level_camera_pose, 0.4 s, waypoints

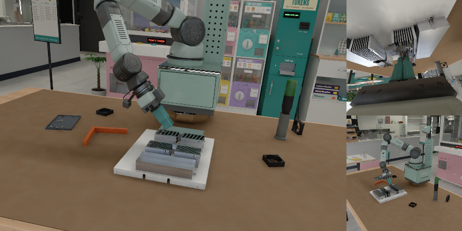R 5 332 865, 63 76 -13, 21 0 98, 6. Camera 428, 2 33 94, 100 -7 0
R501583466563576487521500598006

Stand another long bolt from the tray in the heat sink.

R501584467562576483527500596003
